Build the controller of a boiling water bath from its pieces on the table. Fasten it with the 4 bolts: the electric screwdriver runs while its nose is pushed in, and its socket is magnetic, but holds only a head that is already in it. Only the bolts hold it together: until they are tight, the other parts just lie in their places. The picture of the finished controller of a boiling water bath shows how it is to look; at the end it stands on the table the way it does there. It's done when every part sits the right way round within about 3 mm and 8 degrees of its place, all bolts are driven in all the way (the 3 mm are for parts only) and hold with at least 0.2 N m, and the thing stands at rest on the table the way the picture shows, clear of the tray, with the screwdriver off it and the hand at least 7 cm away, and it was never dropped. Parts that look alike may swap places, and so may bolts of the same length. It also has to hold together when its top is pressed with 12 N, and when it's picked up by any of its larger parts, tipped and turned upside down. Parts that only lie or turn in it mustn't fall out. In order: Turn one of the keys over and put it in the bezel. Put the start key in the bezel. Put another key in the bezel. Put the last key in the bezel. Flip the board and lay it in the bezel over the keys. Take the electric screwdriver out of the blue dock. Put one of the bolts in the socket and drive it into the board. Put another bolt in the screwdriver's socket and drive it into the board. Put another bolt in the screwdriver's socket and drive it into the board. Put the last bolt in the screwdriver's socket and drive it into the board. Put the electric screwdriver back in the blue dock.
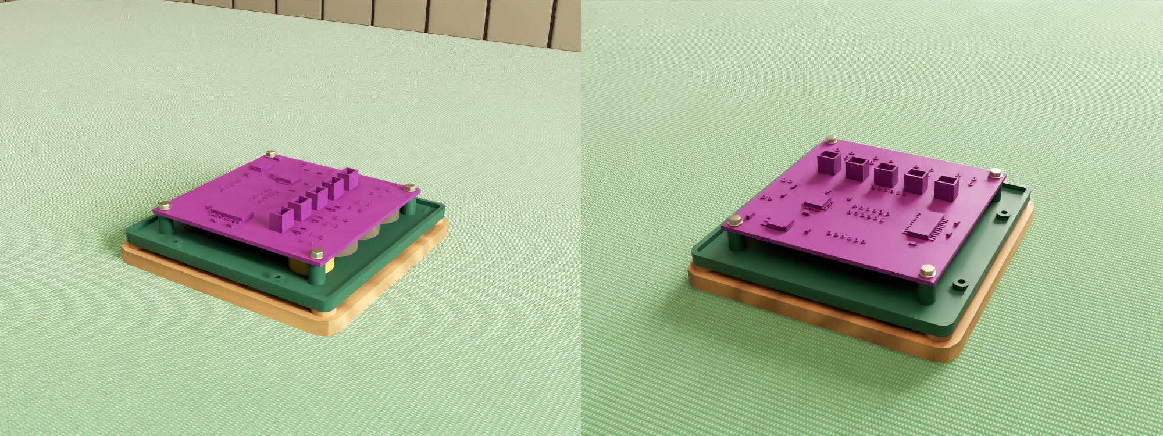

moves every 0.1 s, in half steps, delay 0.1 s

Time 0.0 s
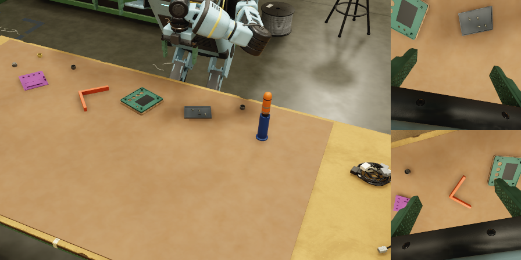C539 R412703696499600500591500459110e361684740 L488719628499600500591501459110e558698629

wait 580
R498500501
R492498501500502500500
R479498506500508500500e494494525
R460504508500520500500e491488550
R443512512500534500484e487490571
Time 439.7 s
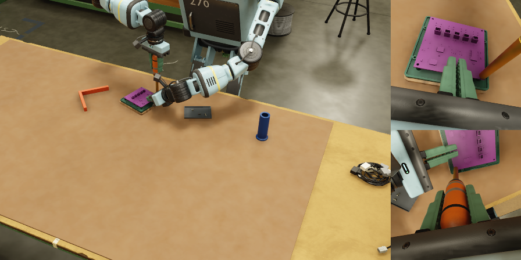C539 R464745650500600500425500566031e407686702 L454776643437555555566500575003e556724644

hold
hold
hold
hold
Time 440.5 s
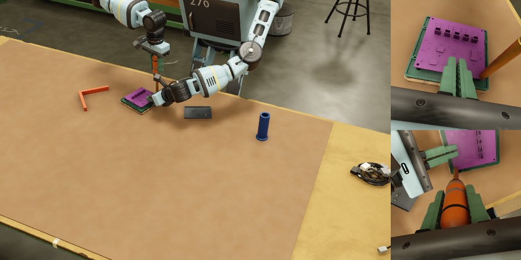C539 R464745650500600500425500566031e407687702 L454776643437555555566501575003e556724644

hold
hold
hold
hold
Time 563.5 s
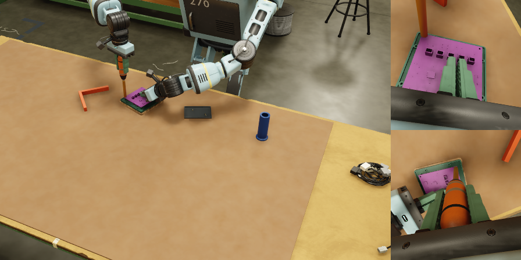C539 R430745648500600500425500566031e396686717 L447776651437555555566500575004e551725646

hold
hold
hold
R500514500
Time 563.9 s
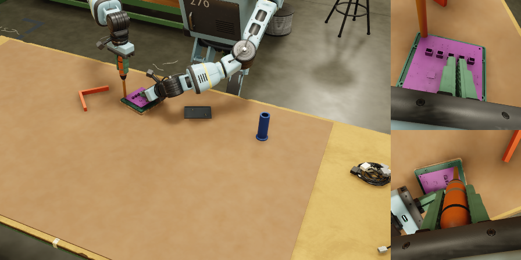C539 R430745648500600500425500566031e396686717 L447776651437555555566500575004e551725646

hold
hold
hold
hold
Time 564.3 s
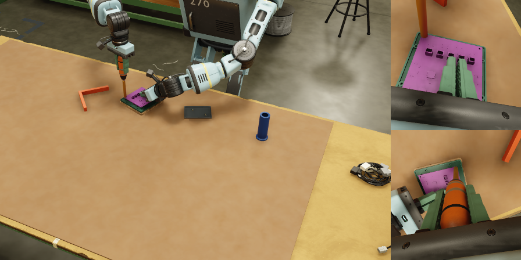C539 R430745648500600500425500566031e396686717 L447776651437555555566500575004e551725646

hold
hold
hold
hold
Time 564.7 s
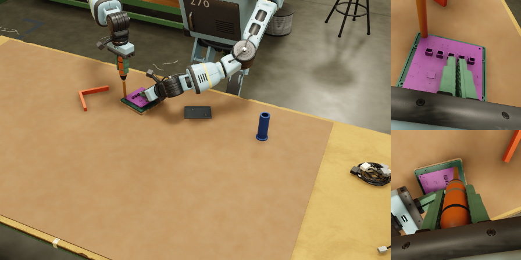C539 R430746648500600500425500566031e396686717 L447776651437555555566500575004e551725646

hold
hold
hold
hold
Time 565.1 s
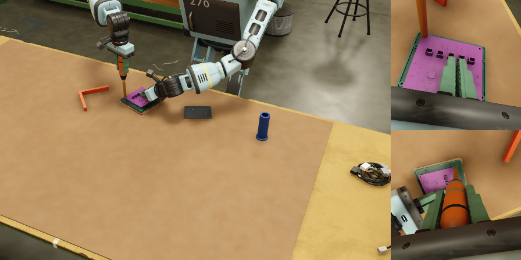C539 R430746648500600500425500566031e396686717 L447776651437555555566500575004e551725646

hold
hold
hold
hold
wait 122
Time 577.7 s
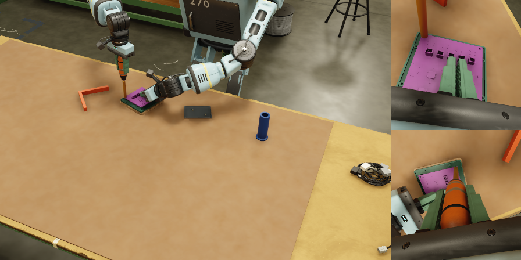C539 R430746648500600500425500566031e396686717 L447776651437555555566500575004e551725646

hold
hold
hold
hold
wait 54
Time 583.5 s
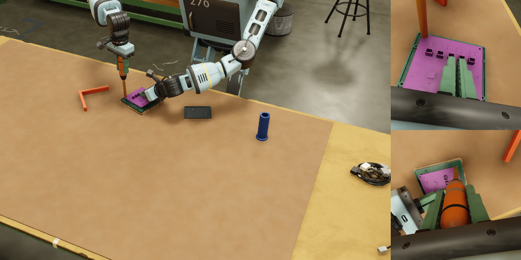C539 R430746648500600500425500566031e396686717 L447776651437555555566500575004e551725646

hold
hold
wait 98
R500508500
R500502500
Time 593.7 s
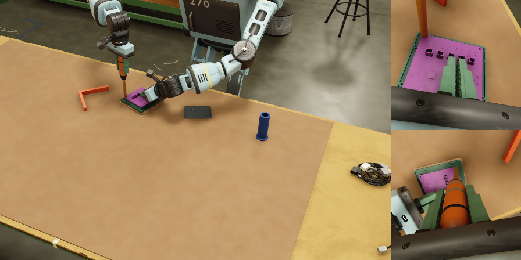C539 R430746648500600500425500566031e396686717 L447776651437555555566500575004e551725646

R500498500
R498494501
R497488499
R499480498 L504512501
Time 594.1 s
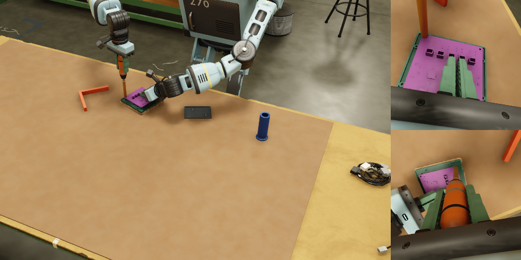C539 R430745648500600500425501566031e396686717 L447776651437554555566500575004e551725646

R502470499 L504510501
R508468497 L503502501
R512466493 L504494501
R525466487 L508480497
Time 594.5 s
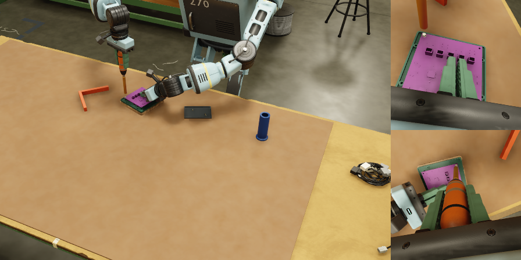C539 R431738647501600500425500566031e396684717 L447776651438555555566500575004e551725646

R534468481 L512470493502496495500
R542470476 L524472489508490486500
R549474476 L531478485515482476500
R553480476 L537484484523472464500
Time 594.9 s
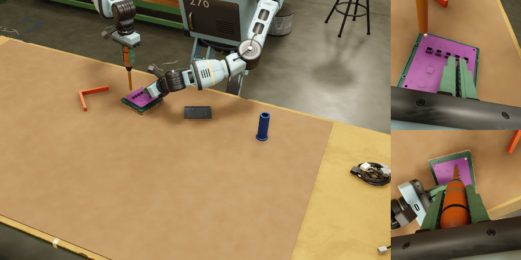C539 R438732643500600500425500566031e399681711 L451771649439558554562492578004e556722642

R551482477 L538488486527466458500
R549486476 L539492486528462456500
R550488473 L539494486528460454504
R552490473 L539494486528458454500
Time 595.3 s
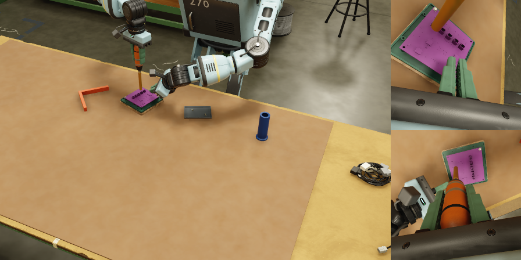C539 R449728638500600500425500566031e405679703 L459768646444566551532461586004e562716636

R552490473e539488462 L538496488528456454503
R554490474 L540498487524456455500
R554492474500502500500 L541498489523456458500
R552496473 L542500491523454458500e520464480
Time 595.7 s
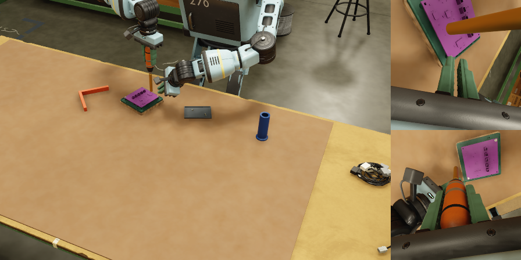C539 R461726632500600500425500567031e414677695 L468767643452574547488441580007e567708632

R546496475500500500500 L541500489521454458500
R541496479 L539504490519454459500
R532496484 L539504490518452462500
R522502490 L542506491517450460500
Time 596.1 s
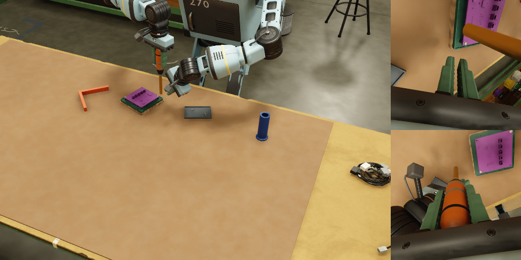C539 R470725627500600501426500567031e422677689 L476767641459580544445440559007e571701628

R511504494 L542508491515448460500
L540510492515446460500
L540512492513444461500
L539512490512444462500
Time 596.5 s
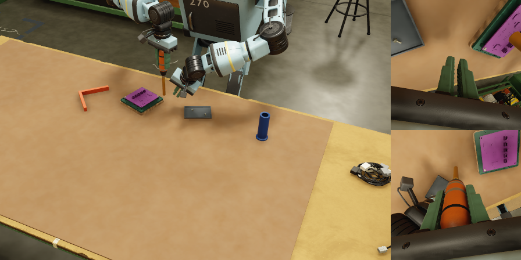C539 R472726626500600501426500567031e425677687 L485769640467586539413456523007e574695626

L539514490510444462500
L540516492510444464500e499470496
L535520491509446465500
L531524493505450468500
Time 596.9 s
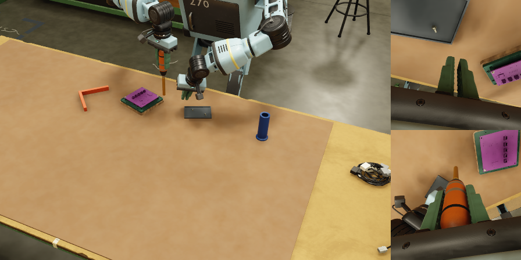C539 R472726626500600500426500567031e425677687 L494772638476591534403481482007e576689625

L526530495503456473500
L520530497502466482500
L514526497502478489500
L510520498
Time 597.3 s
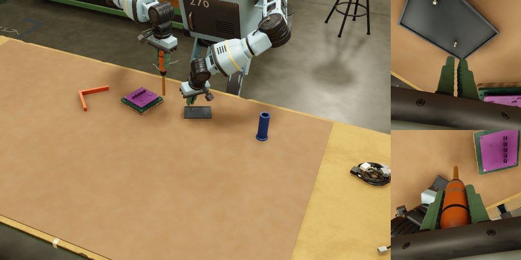C539 R472726626500600501426500567031e425677687 L499778637482594531411498454007e574687625

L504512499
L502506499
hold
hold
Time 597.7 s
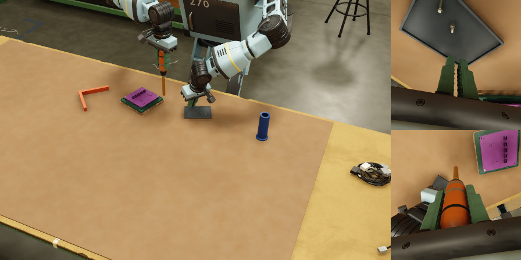C539 R472726626500600500426500567031e425677687 L500780636483594531412500452007e574688625

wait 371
R501500502 L502498499499498498500
R503502501 L505496496497496497500
R502506499 L510494492492494495500
R501506497 L516494486489492493500
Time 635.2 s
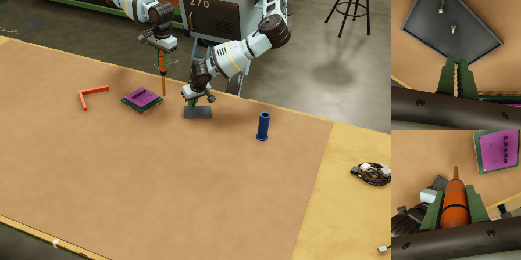C539 R473726626500600501426500567031e425677687 L500780636484594530413500451007e574687625

R501506497 L521496482486490490500
L527500480483488489500
L524502483484488491500
L519504487488492491500e502494499
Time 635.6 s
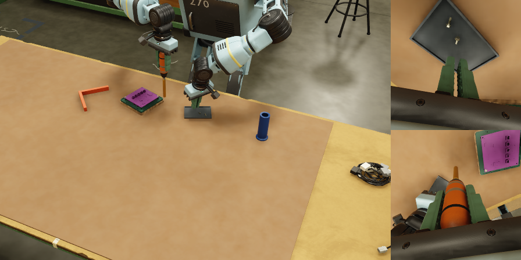C539 R473728626500600501426500567031e426678687 L504779632488598519417501445007e574681625

L510506492492496495500
R500500500 L505504496e506510500
L501502497499498498500
hold
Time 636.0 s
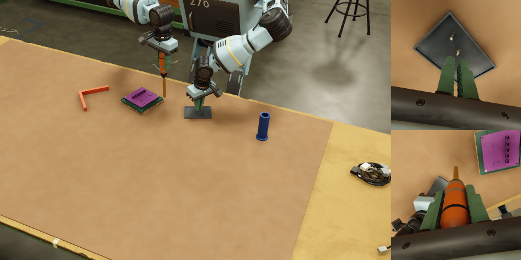C539 R473728626500600500426500567031e426678687 L507780630491599512419500441007e574681625

L498500501500500500500
hold
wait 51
L500502500
L500508500500502500500
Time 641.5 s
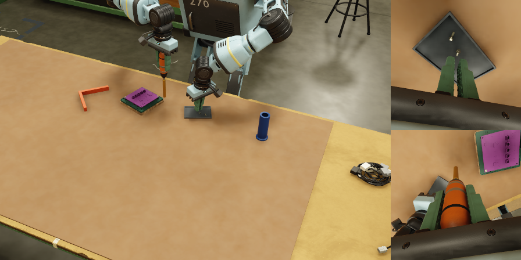C539 R473728626500600501426500567031e426678687 L507780630492599512419501441007e574682625

L501512502500504500500
L502512499501504502500
L502510499
L500510500500502500500
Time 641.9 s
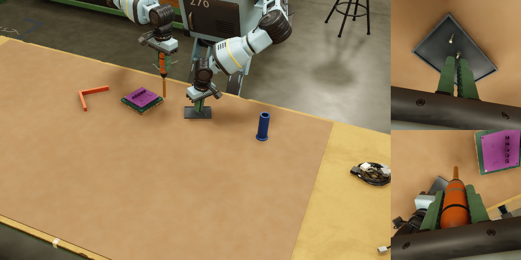C539 R473728626500600501426500567031e426678687 L507782630492599512418500442007e574683625

L498510501
L498510501
L500508500
L500500500
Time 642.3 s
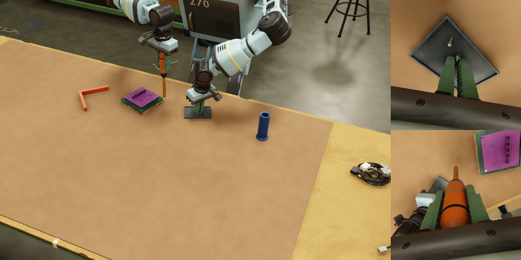C539 R473728626500600500426500567031e426678687 L507784630492599512418500443007e574685625

hold
hold
hold
hold
hold
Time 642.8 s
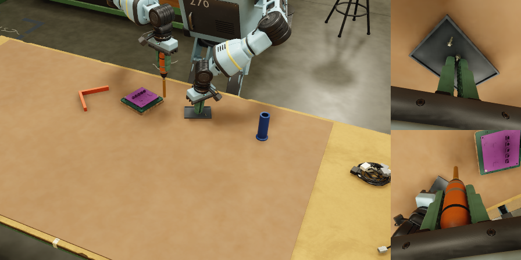C539 R473728626500600501426500567031e426678687 L507784630492599512418500443007e574685625

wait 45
L500500500500500500493
hold
hold
L500494500
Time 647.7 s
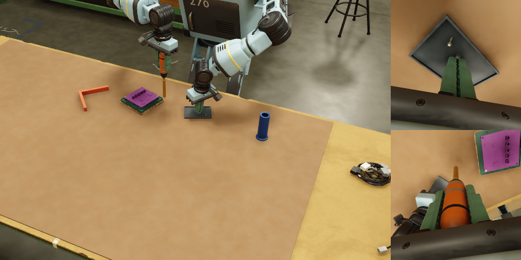C539 R473728626500600501426500567031e426678687 L507784630492599512418500443002e574685625

L497486499501504502500
L492476496500514506500
L490472497502524512500
L488474496504538518500
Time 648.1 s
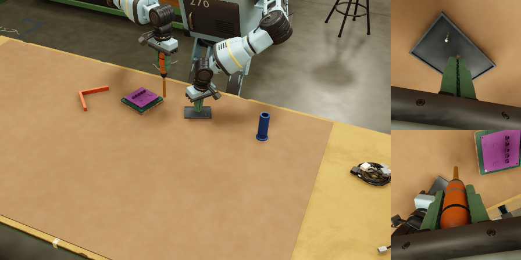C539 R473728626500600501426500567031e426678687 L506781630490599513414498449002e575683625

L483478494506550523500
L480484492503554526500
L478486493502556529500
L478490493501556532500
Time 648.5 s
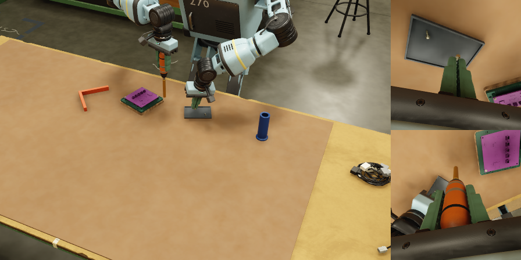C539 R473728626500600501426500567031e426678687 L502776628479595522403482483002e580686625

L478492493499556532500
L478494493495556534500
L476494494494554536500
L476496494493552539500
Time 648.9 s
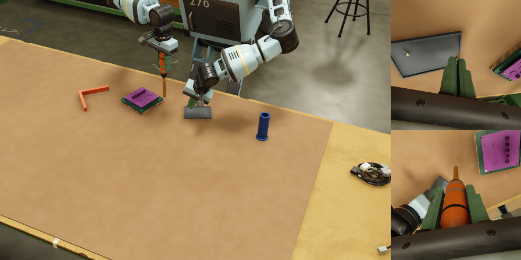C539 R473728626500600501426500567031e426678687 L497774627467589532411460523002e583693625

L476496494492552537500
L476498494490550538500
L475498494489548540500
L475500496486546543500
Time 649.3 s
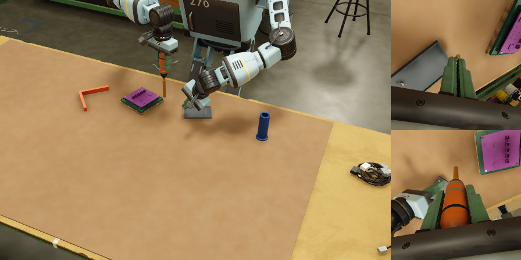C539 R473728626500600500426500567031e426678687 L492774625457581541441441555002e584701627

L477500496484546544500
L477500496484544544500
L475498496482542545500
L474498499481540547500
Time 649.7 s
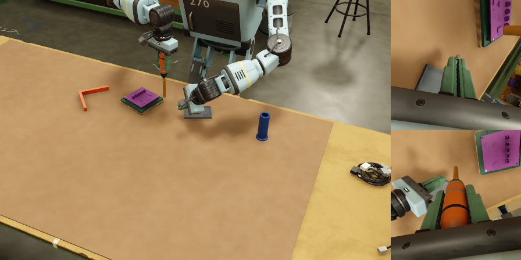C539 R473728626500600501426500567031e426678687 L487774624447570548483436575002e582710630

L477498500479538548500
L477500500479536548500
L475498501477534549500
L473500501475534549500
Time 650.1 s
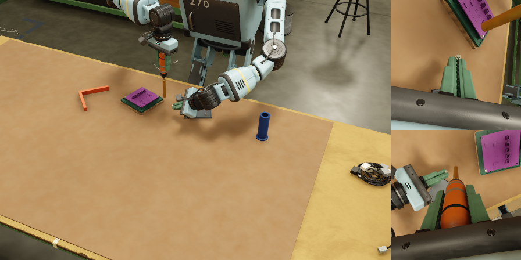C539 R473728626500600501426500567031e426678687 L482773624439557554526450582002e577717634

L474500503474532552500
L472500506474528552500
L473500508477524549500
L474498510480520539500
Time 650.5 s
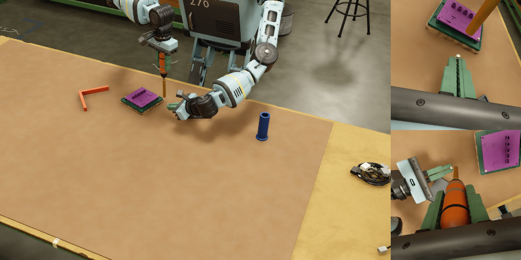C539 R473728626500600501426500567031e426678687 L476773624432543559558482580002e570723639

L477502513484514527500
L483500511492506514500
L490500508498502505500
L495500504
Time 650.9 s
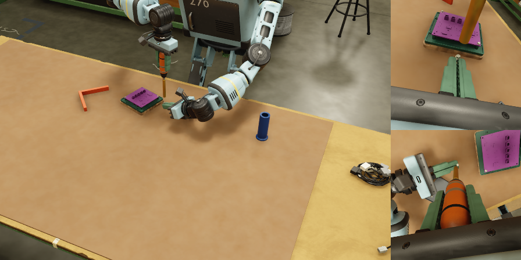C539 R473728626500600501426500567031e426678687 L471773627430537561566500575002e563725642

hold
hold
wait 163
R500500500500498500500
R497508503500490500500
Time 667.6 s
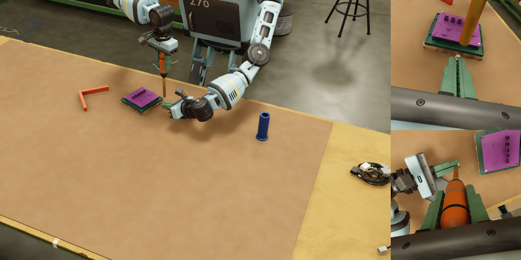C539 R473728626500600501426500567031e426678687 L471773627430537561566500575002e563725642

R496518506500480500500
R494524506500476500500
R494524506500476500500
R497520503500484500500
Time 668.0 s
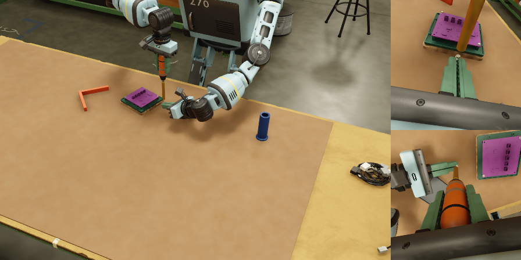C539 R472732627500600501417500556031e424680687 L471773627430537561566500575002e563725642

R498512501
R500506500
hold
hold
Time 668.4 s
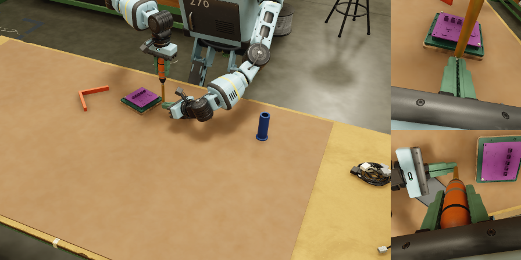C539 R471735627500600501414500551031e424681688 L471773627430537561566500575002e563725642

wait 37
R500500500500498500500
R500502500
R500502500500496500500
R501500502500494500500
R501500502500494500500 L500498500
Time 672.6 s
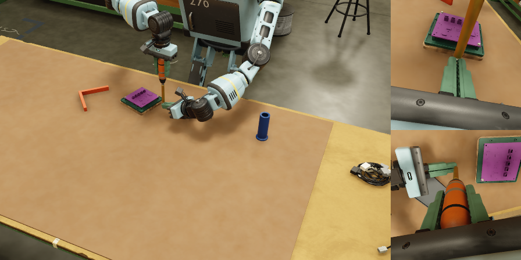C539 R471736627500600501413500550031e424682688 L471773627430537561566500575002e563725642

R501500502500494500500
R498500501500494500500
R498500501500492500500
R498500501500492500500
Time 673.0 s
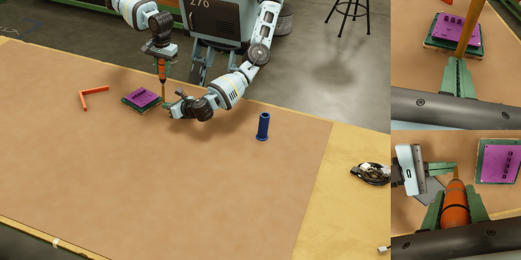C539 R472736627500600501411500546031e424682688 L471773627430537561566500575002e563725642

R500500500500494500500
R500502500500494500500
R502502499500494500500
R502502499500492500500
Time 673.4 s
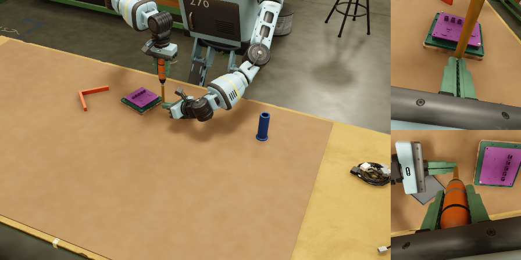C539 R471736627500600501409500541031e424682688 L471773627430537561566500575002e563725642

R502500499500492500500 L500498500
R501500502500490500500
R499502503500488500500
R499502503500486500500
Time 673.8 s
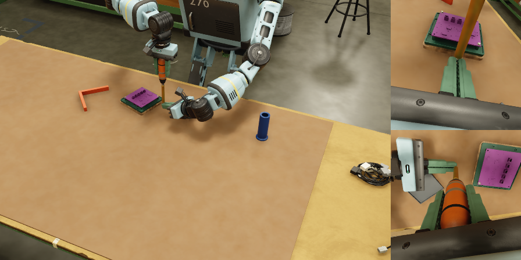C539 R472736627500600501406500535031e424682688 L471773627430537561566500575002e563725642

R500498500500500500500
hold
hold
hold
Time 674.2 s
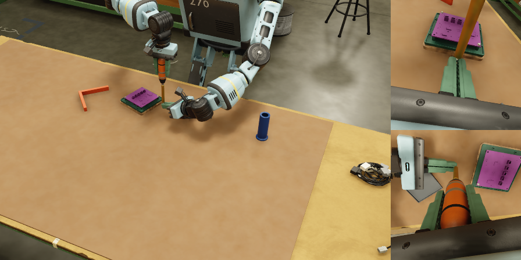C539 R471736627500600501405500533031e424682688 L471773627430537561566500575002e563725642

hold
hold
hold
hold
hold
hold
hold
hold
hold
hold
L500500500
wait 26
R500500500500506500500
R500500500500514500500
R500500500500518500500
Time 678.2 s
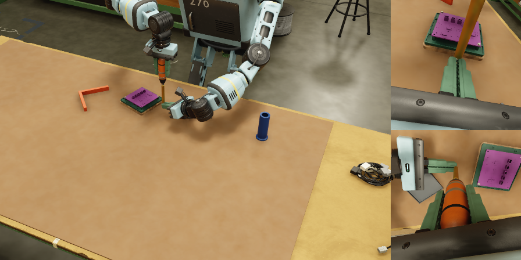C539 R471736627500600501407500536031e424682688 L471773627430537561566500575002e563725642

R500500500500518500500
R500500500500516500500
R500500500500516500500
R500500500500518500500
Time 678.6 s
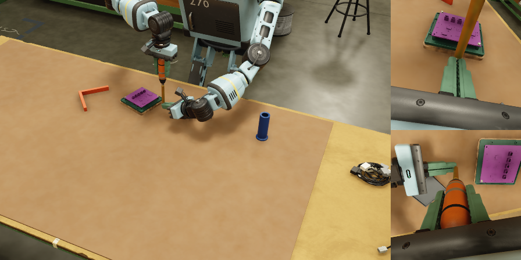C539 R471736627500600501412500547031e424682688 L471773627430537561566500575002e563725642

R500500500500518500500
R500500500500512500500
hold
hold
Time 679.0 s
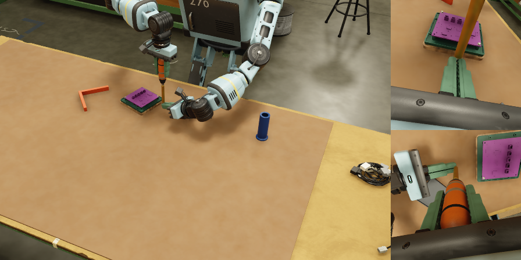C539 R471736627500600501417500556031e424682688 L471773627430537561566500575002e563725642

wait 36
R501500502500496500500
R501500502500482500500
R500498500500470500500
R500500500500466500500
